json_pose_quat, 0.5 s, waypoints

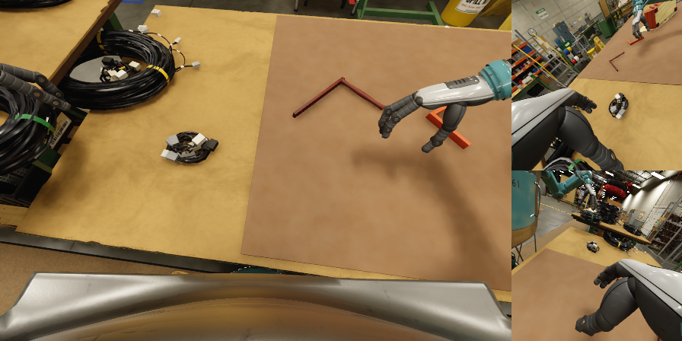R 432 -304 905, -31 19 -93, 39 92 5, 70, tips 16 5 124, 21 88 125, 4 92 125. L 370 360 1007, -8 -12 -99, -81 58 0, 96, tips 15 12 123, 21 -106 124, 4 -106 125. Base. Camera 157 1 1279, 46 1 -89, 2 -100 0
{"right": {"position": [0.432, -0.304, 0.905], "rotation": [0.175, -0.193, -0.963, -0.063], "gripper": 0.070, "thumb": [0.016, 0.005, 0.124], "index": [0.021, 0.088, 0.125], "middle": [0.004, 0.092, 0.125]}, "left": {"position": [0.370, 0.360, 1.007], "rotation": [0.064, 0.457, -0.886, 0.032], "gripper": 0.096, "thumb": [0.015, 0.012, 0.123], "index": [0.021, -0.106, 0.124], "middle": [0.004, -0.106, 0.125]}, "base": [0.000, 0.000, 0.000]}

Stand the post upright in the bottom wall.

{"right": {"position": [0.533, -0.257, 0.891], "rotation": [0.105, -0.281, -0.953, -0.043], "gripper": 0.036, "thumb": [0.015, 0.019, 0.124], "index": [0.021, 0.071, 0.125], "middle": [0.004, 0.071, 0.125]}}
